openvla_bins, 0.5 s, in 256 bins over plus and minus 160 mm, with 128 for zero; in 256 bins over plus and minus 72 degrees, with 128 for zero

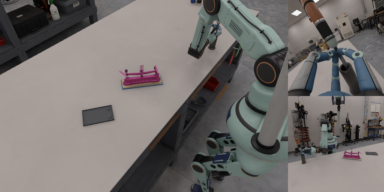R 450 -430 1349, 60 -68 42, 52 73 44, 0, tips 0 -6 142, 11 5 145, -6 1 142. Base. Camera 836, -1 -69 -73

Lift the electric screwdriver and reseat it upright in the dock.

128 132 131 128 128 128 43 128 128 128 128 128 128 128 128 128 128 128 128
